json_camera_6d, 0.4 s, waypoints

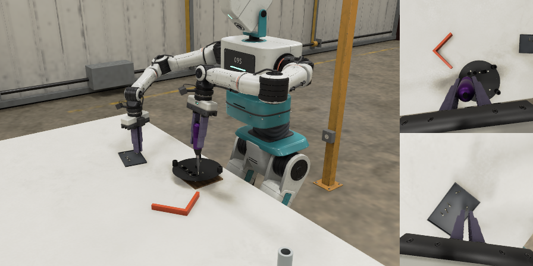R -279 73 1747, 2 92 38, 60 -32 73, 11. L -10 35 1436, -13 95 28, -56 -30 77, 33. Base. Camera 751, -2 -93 -38
{"right": {"position": [-0.279, 0.073, 1.747], "rotation": [-0.798, -0.214, 0.563, 0.602, -0.315, 0.734], "gripper": 0.011}, "left": {"position": [-0.010, 0.035, 1.436], "rotation": [-0.817, 0.060, -0.573, -0.562, -0.304, 0.769], "gripper": 0.033}, "base": [0.000, 0.000, 0.000]}

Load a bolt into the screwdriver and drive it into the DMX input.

{"right": {"position": [-0.279, 0.073, 1.747], "rotation": [-0.799, -0.212, 0.562, 0.601, -0.316, 0.734], "gripper": 0.011}, "left": {"position": [-0.011, 0.036, 1.437], "rotation": [-0.817, 0.060, -0.573, -0.562, -0.304, 0.769], "gripper": 0.023}, "base": [0.000, 0.000, 0.000]}
